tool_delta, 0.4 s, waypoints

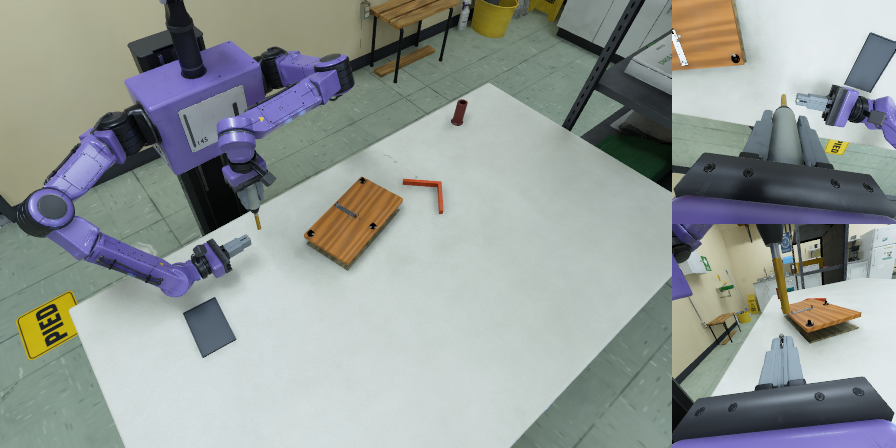R -253 984 691, 78 4 63, 63 1 -78, 3. L -212 822 710, 1 100 -1, -79 1 -62, 32. Base. Camera 1088, 0 79 61, 100 0 0

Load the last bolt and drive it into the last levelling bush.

R500500500500500500503 L485534484500501501468 B500500500
